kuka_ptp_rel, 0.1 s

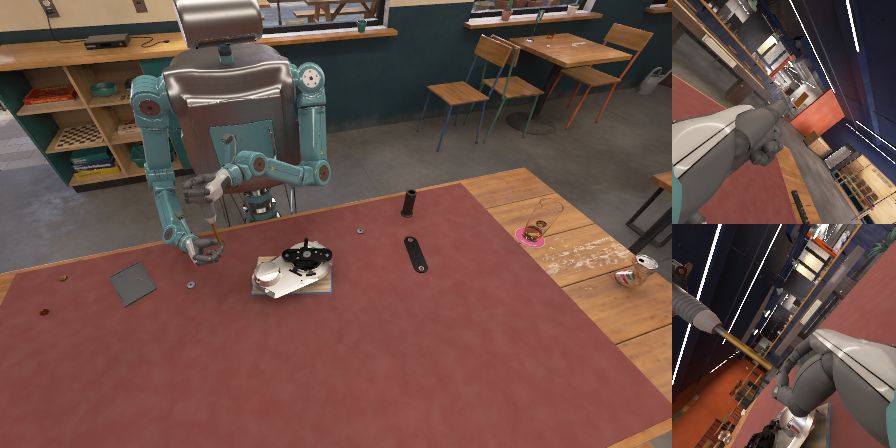R joints -6 17 -10 97 139 -31 -31, 441 -117 146, 25 95 18, 96 -26 4, 0, tips 18 40 106, 19 53 107, 6 45 63. L joints 33 -1 -50 113 5 -39 107, 437 -183 369, 2 -100 5, -100 -2 1, 0, tips 65 -95 79, 21 -35 68, 5 -33 65. Torso joints 314. Base. Camera 1103 17 850, -67 21 -71, 29 96 1

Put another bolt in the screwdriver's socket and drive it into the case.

R: PTP_REL {A1 1.00, A2 0.94, A3 -0.41, A4 -1.35, A5 0.73, A6 -2.04, A7 1.35}
